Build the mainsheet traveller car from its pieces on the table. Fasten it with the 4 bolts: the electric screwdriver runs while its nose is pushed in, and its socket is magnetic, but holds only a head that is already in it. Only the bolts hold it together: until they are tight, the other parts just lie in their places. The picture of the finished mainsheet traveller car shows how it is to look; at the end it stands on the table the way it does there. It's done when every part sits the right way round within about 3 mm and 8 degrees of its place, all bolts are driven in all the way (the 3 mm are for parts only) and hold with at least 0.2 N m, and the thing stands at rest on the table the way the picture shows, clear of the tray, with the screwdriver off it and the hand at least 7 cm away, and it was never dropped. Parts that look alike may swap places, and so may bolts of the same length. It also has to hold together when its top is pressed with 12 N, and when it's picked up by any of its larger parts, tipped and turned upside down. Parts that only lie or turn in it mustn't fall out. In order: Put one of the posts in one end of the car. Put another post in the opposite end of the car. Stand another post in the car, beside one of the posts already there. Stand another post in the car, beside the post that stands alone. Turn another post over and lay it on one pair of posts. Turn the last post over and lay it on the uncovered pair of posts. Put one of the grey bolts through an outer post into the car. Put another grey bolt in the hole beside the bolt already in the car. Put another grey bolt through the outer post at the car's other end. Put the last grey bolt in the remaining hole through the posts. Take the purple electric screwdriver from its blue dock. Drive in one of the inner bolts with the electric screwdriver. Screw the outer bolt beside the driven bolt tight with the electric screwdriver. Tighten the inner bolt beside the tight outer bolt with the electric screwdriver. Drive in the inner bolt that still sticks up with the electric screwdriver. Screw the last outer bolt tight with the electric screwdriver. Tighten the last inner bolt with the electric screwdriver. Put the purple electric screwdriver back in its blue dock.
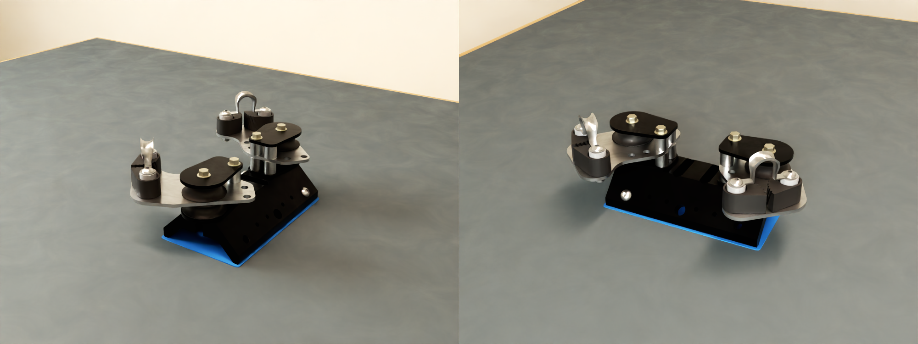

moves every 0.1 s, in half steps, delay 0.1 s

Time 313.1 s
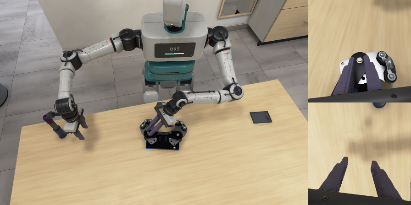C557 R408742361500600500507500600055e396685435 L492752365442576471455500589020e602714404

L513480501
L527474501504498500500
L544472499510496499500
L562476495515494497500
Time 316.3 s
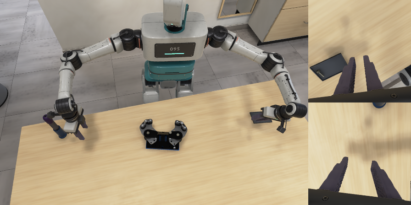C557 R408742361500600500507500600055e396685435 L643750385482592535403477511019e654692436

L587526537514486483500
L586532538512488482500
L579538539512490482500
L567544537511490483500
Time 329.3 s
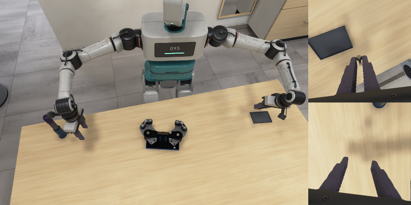C557 R408742361500600500507500600055e396684435 L647751404482592536403478508013e662687455

L400466500484512521500
L399468497484512521500
L401472493482512520500
L403474490480512519500
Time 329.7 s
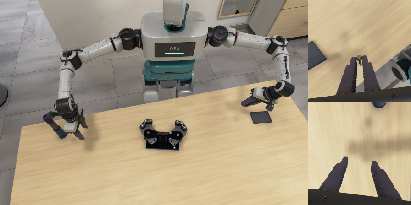C557 R408742361500600500507500600055e396684435 L625744404472592527408466521013e663685459

L401476489480512519500
L399478485480514519500e498498487
L400480483479514518500
L398480482480512516500
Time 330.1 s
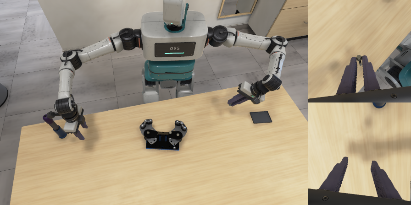C557 R408742361500600500507500600055e396684435 L604738402462591516416459535013e662685458

L399482481480512516500
L400484479478512515500
L401488477476512514500
L399490476476512514500e484516455
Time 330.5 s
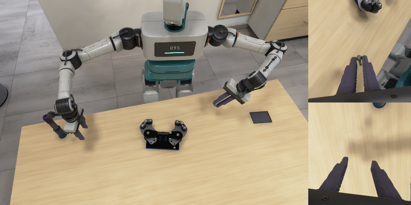C557 R408742361500600500507500600055e396683435 L581734398453588506425457550013e660688451

L400492475476510514500
L402492471475510512500
L404492472475510512500
L405494470475510512500
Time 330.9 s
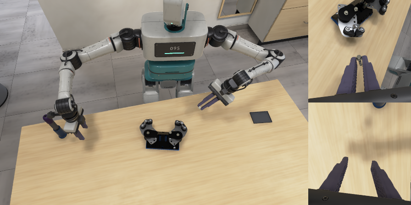C557 R408742361500600500507500600055e396684435 L559732393446584495434461564013e655693439

L403496469475510512500
L404498468475510509500
L407504462473510508500e449524444
L409508459473508508500
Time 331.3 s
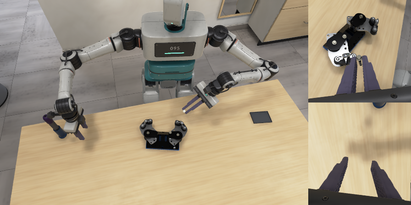C557 R408742361500600500507500600055e396684435 L538731386439578485442469576013e645699426

L409510454473508508500
L412514449473508508500
L417518443474506506500
L428524440472506505500
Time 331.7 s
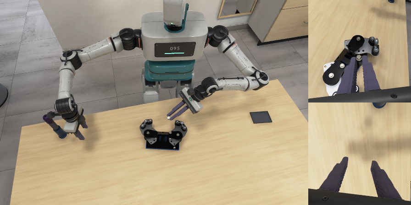C557 R408742361500600500507500600055e396684435 L517733376433570475450482585013e632705415

L441530442475506504500
L457534449479504505500
L475538463485502503500
L489536478491500500500
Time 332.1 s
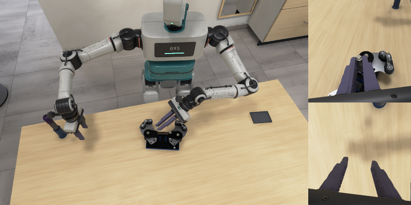C557 R408742361500600500507500600055e396684435 L504739364429562466454496589013e621711410

L500528488
L502518496
hold
hold
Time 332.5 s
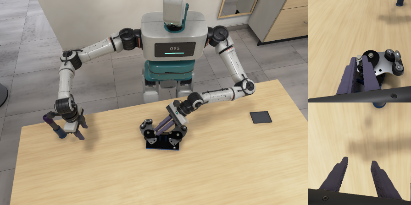C557 R408742361500600500507500600055e396684435 L502745362429561464454500589013e620715411

L501502498500500500500
hold
hold
hold
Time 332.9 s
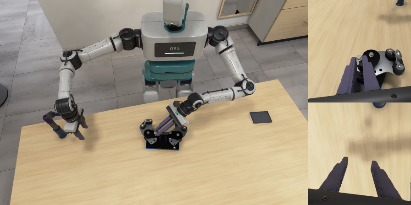C557 R408742361500600500507500600055e396684435 L502746361429561464454500589013e620715411

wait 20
L502502501
L502506501
L501508498
L501508498
L499506502
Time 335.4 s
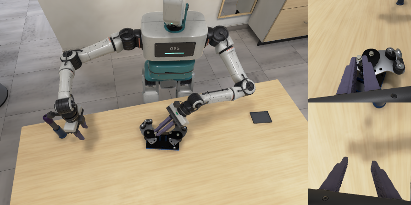C557 R408742361500600500507500600055e396684435 L502747361429561464454500589013e620715412

L499504502
L498504499
L498504499
hold
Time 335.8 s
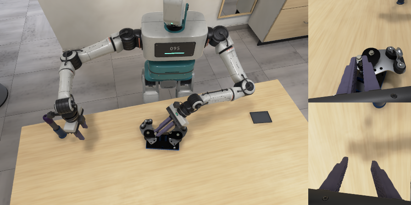C557 R408742361500600500507500600055e396684435 L502748361429561464454500589013e620716412

L501502498
L503502499
L504504502
hold
